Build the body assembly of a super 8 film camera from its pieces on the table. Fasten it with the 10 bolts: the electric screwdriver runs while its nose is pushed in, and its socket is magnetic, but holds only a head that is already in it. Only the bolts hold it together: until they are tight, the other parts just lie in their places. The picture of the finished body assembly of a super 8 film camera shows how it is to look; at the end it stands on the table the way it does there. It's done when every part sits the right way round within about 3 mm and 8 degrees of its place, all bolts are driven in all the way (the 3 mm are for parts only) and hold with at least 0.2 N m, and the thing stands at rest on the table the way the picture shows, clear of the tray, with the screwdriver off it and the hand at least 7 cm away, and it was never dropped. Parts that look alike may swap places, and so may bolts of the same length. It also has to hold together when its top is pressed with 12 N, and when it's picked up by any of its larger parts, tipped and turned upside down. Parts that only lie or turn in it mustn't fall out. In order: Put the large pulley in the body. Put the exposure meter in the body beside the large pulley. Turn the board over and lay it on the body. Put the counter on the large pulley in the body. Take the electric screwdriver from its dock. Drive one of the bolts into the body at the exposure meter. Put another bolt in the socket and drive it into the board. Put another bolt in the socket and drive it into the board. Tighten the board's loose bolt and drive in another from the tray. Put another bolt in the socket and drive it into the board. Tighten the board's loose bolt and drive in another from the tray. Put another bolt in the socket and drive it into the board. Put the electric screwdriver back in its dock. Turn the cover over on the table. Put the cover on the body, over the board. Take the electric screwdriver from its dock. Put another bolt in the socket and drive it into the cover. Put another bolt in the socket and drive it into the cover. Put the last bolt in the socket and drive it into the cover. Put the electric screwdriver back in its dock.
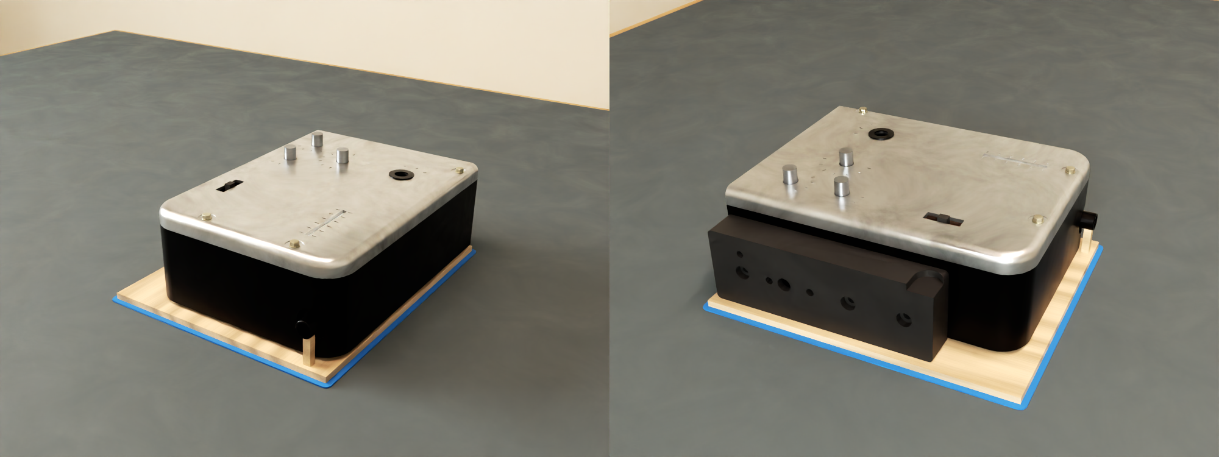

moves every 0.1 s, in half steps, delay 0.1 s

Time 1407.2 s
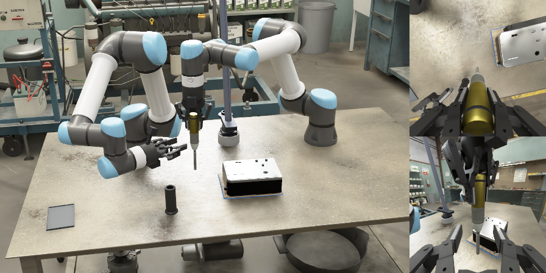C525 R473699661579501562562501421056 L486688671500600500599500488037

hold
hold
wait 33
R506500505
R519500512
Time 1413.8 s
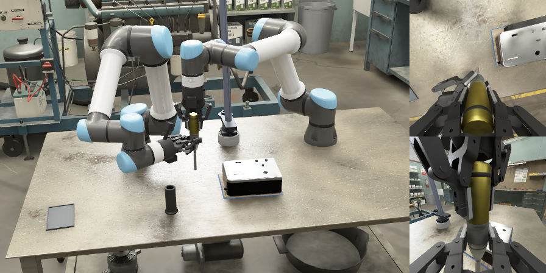C525 R487700671579501561561501421033 L486688671500600500599500487037

hold
hold
hold
L500496500
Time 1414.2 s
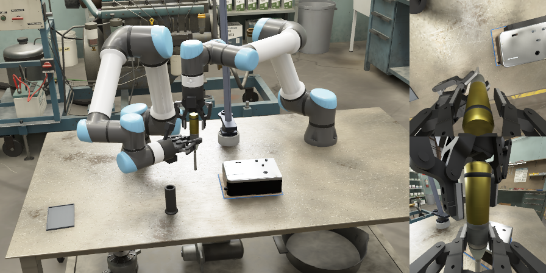C525 R487700671579501561561501421033 L486688671500600500599500487059

R500498500 L500482500
L501464498
L501442498
L501430498
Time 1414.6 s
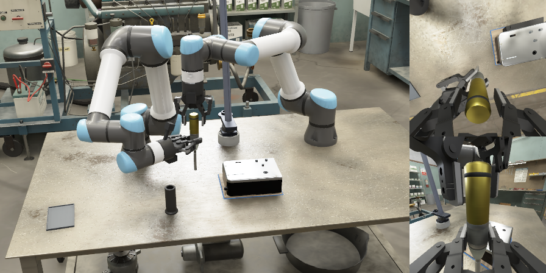C525 R487700671579501561561501421033 L486682671499600500599501487059

L500430500
L500442500
L499458502
L499474502
